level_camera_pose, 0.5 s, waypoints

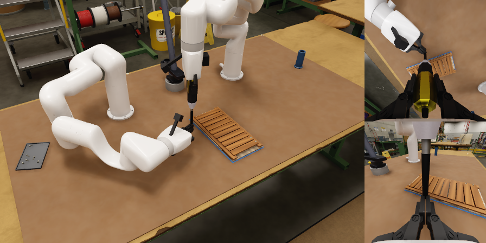R 18 803 924, 56 18 81, 82 0 -57, 2. L 31 605 941, 0 100 2, -17 -1 99, 33. Camera 900, 0 64 77, 100 1 0
R505701481556518581582500443002 L508651485500600502483499599033

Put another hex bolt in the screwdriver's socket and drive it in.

R505701481556518581582500443000 L508651485500600501483499599000
